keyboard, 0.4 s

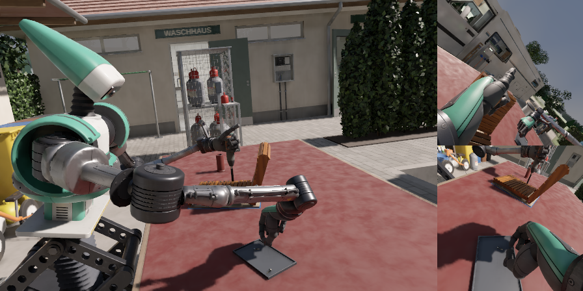R 82 457 745, -31 95 -2, -8 -1 100, 0, tips 18 36 106, 19 58 108, 6 44 74, -10 40 66, -21 39 59. L 25 258 1149, 12 -4 -99, -98 17 -12, 0, tips 65 -95 79, 22 -37 73, 5 -41 76, -11 -35 73, -29 -43 74. Base. Camera 481, -2 22 97, 100 9 0

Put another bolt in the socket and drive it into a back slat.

L> little 1 1 -1
